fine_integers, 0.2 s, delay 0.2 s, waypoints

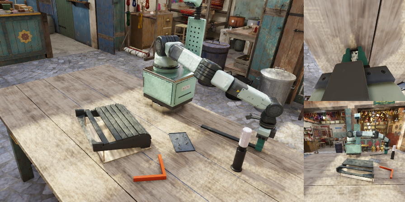R -28 590 14, 0 0 -100, 99 17 0, 23. Camera 998 838 713, -63 -62 -47, -71 70 5
-2804,58984,1405,-20227,-24033,-4,2342

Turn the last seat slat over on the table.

-2629,58379,5465,-20333,-23923,-56,2260
